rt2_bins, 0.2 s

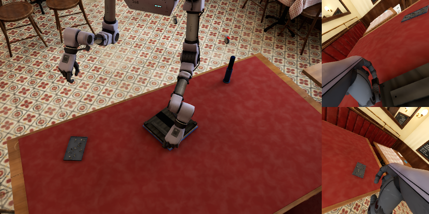R 440 -290 273, 0 0 -100, 100 0 0, 17, tips 15 24 108, 23 69 109, 5 43 74, -11 40 66, -27 38 59. L 526 280 41, 4 -1 -100, -96 27 -4, 4, tips 16 -34 108, 22 -61 109, 5 -45 63, -12 -43 56, -28 -40 51. Base. Camera 1200 464 1205, -60 -21 -77, -33 94 0

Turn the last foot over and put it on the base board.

0 128 128 128 128 128 128 209 128 128 128 128 128 128 128 128 128 128 128 128 128 128 128 128 128 128 128 128 128 255 128 128 128 128 128 128 128 128 128 128 128 128 128 128 128 128 128 128
